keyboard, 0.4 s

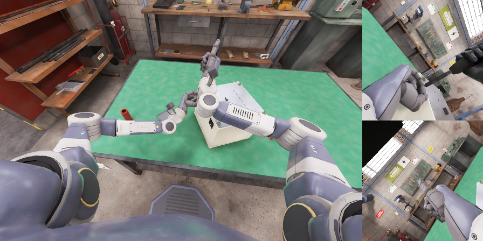R 74 243 503, -53 -15 84, 85 -13 51, 0, tips 65 95 80, 22 35 63, 6 31 58, -11 28 52, -28 41 70. L 105 428 453, 96 -10 26, 26 -1 -97, 0, tips 18 -41 105, 19 -54 107, 7 -44 66, -10 -42 58, -21 -41 53. Base. Camera 1381, 0 82 58, 100 0 0

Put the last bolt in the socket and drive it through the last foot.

-
